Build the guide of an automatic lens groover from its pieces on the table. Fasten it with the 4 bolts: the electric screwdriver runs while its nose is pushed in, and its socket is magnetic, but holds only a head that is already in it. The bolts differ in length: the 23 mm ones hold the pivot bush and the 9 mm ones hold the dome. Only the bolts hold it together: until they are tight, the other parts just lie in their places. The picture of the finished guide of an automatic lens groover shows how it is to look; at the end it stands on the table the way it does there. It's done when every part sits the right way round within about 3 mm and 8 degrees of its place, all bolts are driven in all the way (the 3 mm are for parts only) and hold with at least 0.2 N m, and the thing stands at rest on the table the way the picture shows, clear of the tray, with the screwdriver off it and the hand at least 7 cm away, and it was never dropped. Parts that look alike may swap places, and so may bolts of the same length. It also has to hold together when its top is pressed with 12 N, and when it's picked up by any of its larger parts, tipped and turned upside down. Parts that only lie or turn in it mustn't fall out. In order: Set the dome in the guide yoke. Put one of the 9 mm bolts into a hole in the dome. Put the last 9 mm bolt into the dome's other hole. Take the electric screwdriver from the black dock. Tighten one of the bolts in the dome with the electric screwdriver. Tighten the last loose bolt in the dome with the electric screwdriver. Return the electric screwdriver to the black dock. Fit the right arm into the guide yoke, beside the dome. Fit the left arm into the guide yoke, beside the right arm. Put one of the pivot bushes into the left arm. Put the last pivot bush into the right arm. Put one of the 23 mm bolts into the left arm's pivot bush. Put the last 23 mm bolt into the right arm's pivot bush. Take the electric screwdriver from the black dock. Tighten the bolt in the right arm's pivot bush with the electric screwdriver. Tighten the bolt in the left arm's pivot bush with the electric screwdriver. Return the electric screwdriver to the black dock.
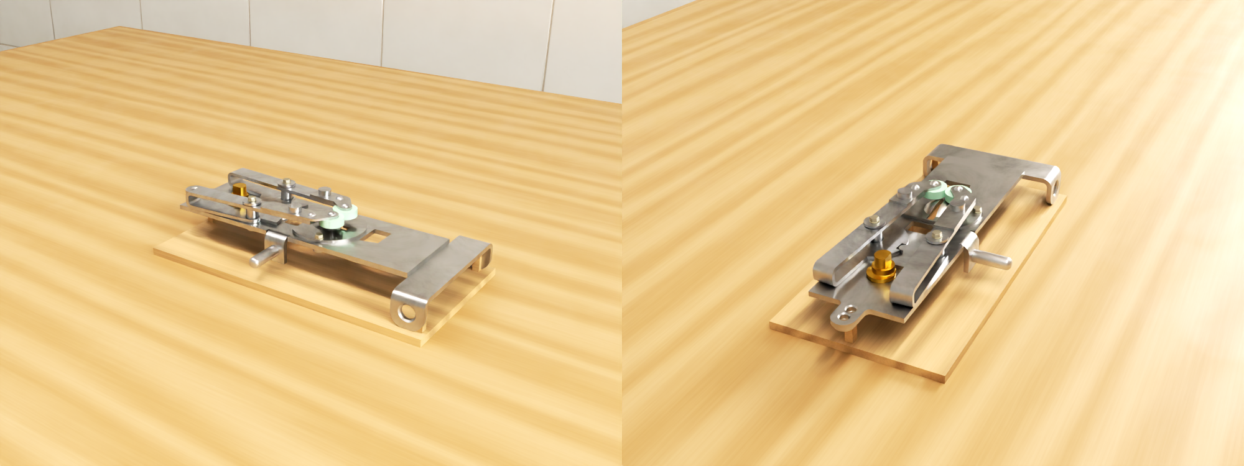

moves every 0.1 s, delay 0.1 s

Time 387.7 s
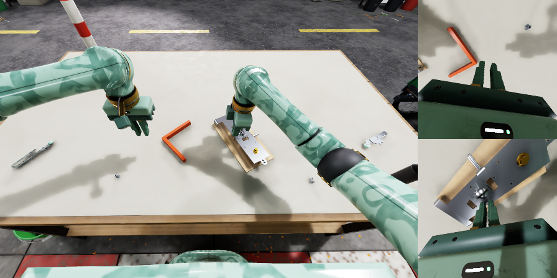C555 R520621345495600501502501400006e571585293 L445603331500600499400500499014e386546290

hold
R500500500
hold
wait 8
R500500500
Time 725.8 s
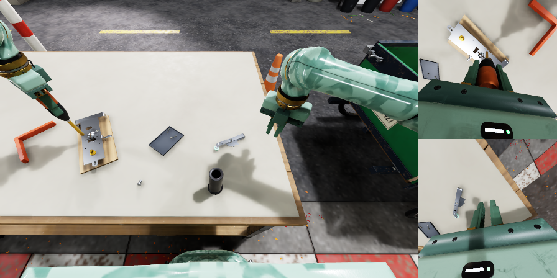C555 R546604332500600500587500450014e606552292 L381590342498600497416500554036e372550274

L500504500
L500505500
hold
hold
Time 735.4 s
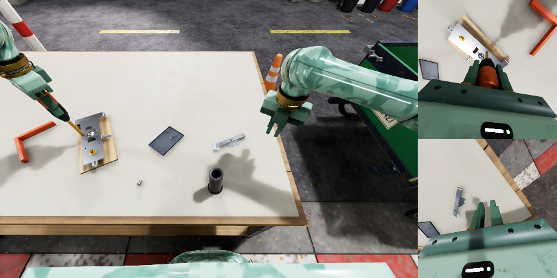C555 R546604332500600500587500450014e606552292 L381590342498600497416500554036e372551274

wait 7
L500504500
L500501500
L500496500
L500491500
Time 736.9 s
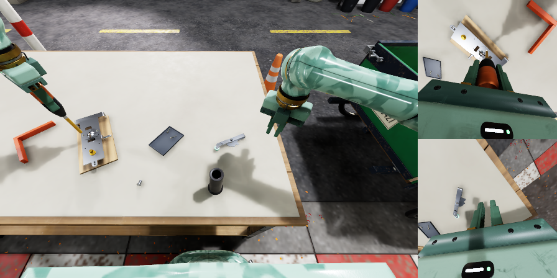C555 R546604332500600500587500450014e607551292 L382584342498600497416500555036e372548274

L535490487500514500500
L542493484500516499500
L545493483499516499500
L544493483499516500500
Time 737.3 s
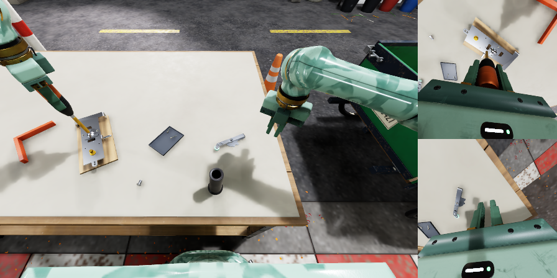C555 R546604332500600500587500450014e607551292 L398579336497600498429499571036e372545274

L545492483500517500500
L546492482500517499500
L546491483499516499500e508489512
L546491483499516499500
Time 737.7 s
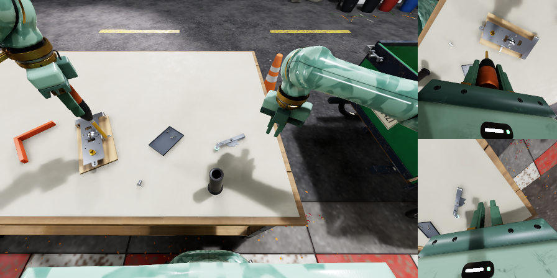C555 R546604332500600500587500450014e607551292 L417576329496600499448499586036e374543277

L546491484500517499500
L546493484500517500500e515489519
L546494484499516500500
L546494484499516499500
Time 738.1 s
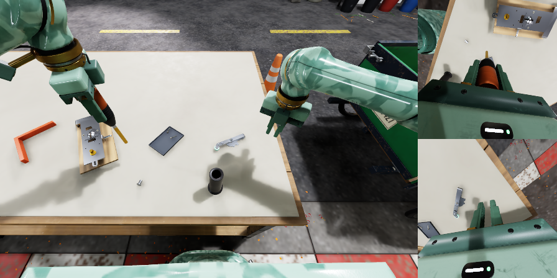C555 R546604332500600500587500450014e607552292 L434574323496600499468499595036e379539283

L545493484500516499500
L544492484500516500500
L545491483500516500500
L546492483500516499500
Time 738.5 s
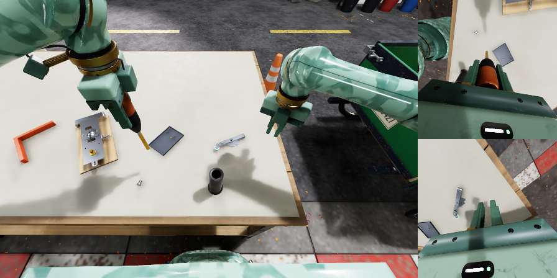C555 R546604332500600500587500450014e607552292 L455571315496600500494500600036e393535296

L545493483500516499500
L544494483500517499500
L544493482500516499500
L544492482500516499500
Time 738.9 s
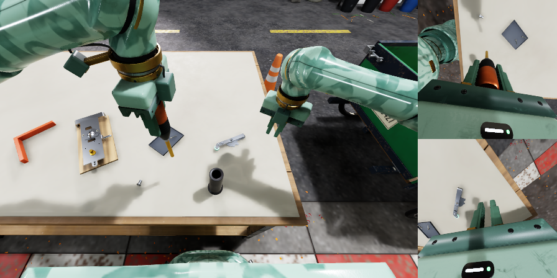C555 R546604332500600500587500450014e607552292 L472569309496600501516500599036e405533302

L544492482500516500500
L544493482500516500500
L539496484500515499500
L531501488500512499500
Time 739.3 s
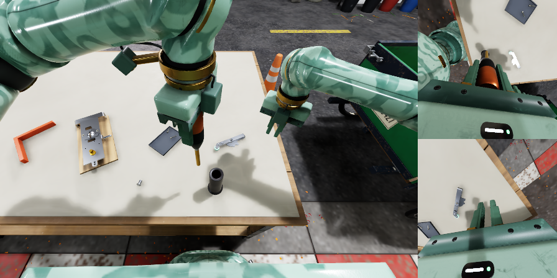C555 R546604332500600499587500450014e606552292 L491566302496600501539500592036e424530308

L520504493500507499500
L510504498
L503503500
hold
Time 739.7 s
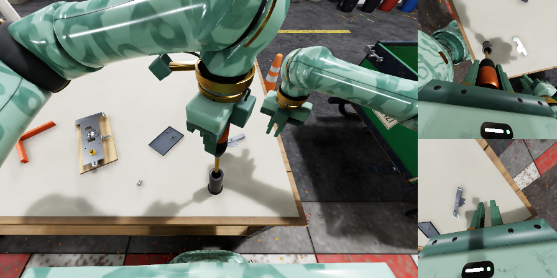C555 R546604332500600500587500450014e606552292 L500567298497600502549500587036e433532309

hold
hold
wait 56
L500505499
L501514499e502517500
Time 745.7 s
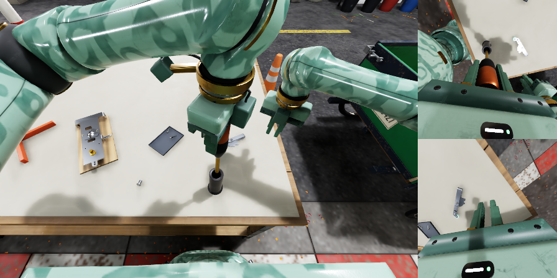C555 R546604332500600500587500450014e606552292 L500568299497600502549500587036e433533309

L501520500
L501523500
L499524499
L497524499
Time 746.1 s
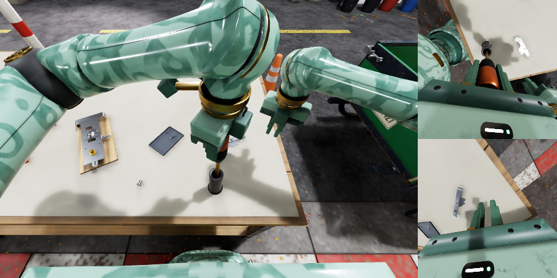C555 R546604332500600500587500450014e606552292 L501577299497600502549500587036e434541309

L498523498
L500524498
L501523498
L500522499
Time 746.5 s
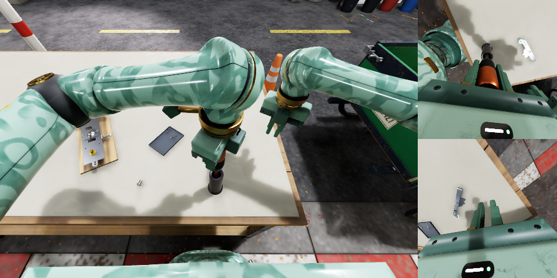C555 R546604332500600500587500450014e606552292 L500588299497600502549500587036e433551307

L500515499
L500507499
L501501499
hold
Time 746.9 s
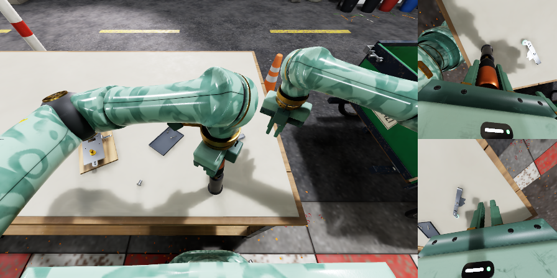C555 R546604332500600500587500450014e606552292 L500595298497600502549500587036e432558306

hold
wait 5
L500499500
L499501500
L499503500
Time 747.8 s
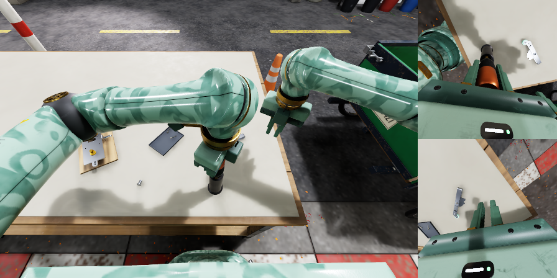C555 R546604332500600500587500450014e606552292 L501595299497600502549500587036e433558306

L500504500
L500504500
L500504500e502508498
L501504500
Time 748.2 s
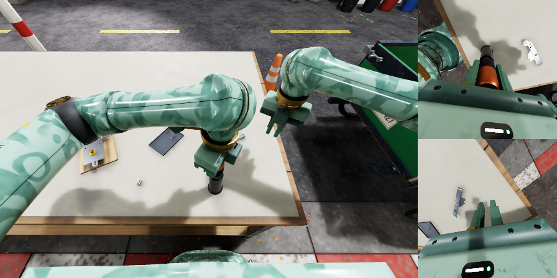C555 R546604332500600500587500450014e606552292 L500597299497600502549500587036e432560305

hold
L500499500
hold
hold
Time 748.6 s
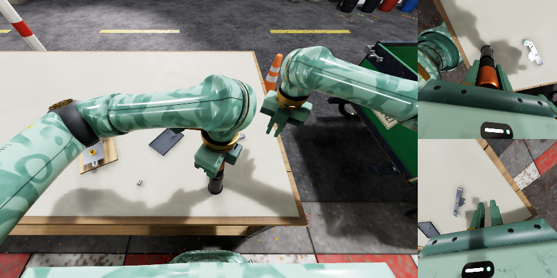C555 R546604332500600500587500450014e607552292 L501597299497600501549500587036e433561305

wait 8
L500500500500500500520
hold
hold
hold
